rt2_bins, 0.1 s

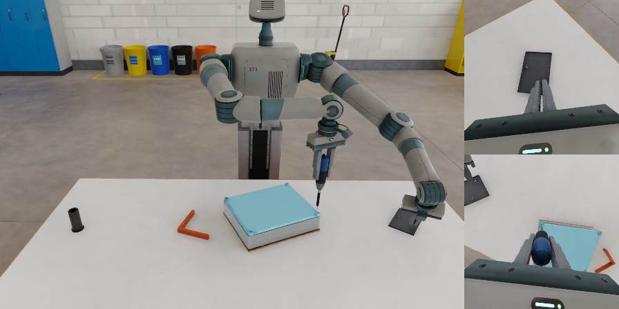R 559 177 251, -1 -1 -100, 38 -92 0, 37. L 577 550 50, -50 21 -84, 41 91 -2, 6. Base. Camera 1648 -142 896, -89 0 -46, 0 100 -1

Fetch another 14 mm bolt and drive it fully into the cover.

0 128 128 128 128 128 128 254 127 129 127 128 128 128 239 128 128 128
